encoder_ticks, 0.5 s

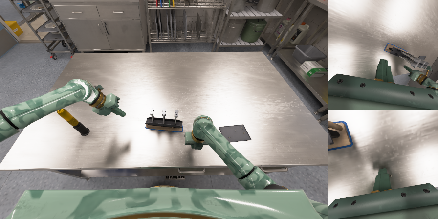R joints 12 17 -35 98 57 -116 76, 348 -152 772, 0 0 -100, -2 -100 0, 0. L joints 52 51 -68 93 107 -70 56, 460 203 902, 5 -50 -86, 9 -86 50, 0. Torso joints 404. Base. Head 0 55. Camera 117 0 1430, 57 0 -82, 0 -100 0
2182,2239,1644,3163,2693,728,2913,0,2643,2628,1271,3110,3264,1256,2690,0,404,0,0,2048,2048,2673

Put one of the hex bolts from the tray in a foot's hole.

2199,2274,1663,3227,2785,640,2868,0,2643,2628,1271,3110,3264,1256,2690,0,404,0,0,2048,2048,2673
